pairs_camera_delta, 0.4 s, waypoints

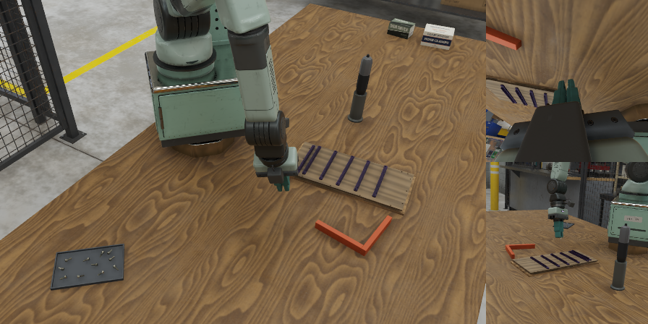R 98 54 1095, 23 55 80, -97 5 25, 6. Camera 809, 1 -76 -65

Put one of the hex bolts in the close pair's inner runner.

position x=+45 y=-27 z=+47 rotation rx=+9.6 ry=+1.3 rz=+11.8 grip=-6
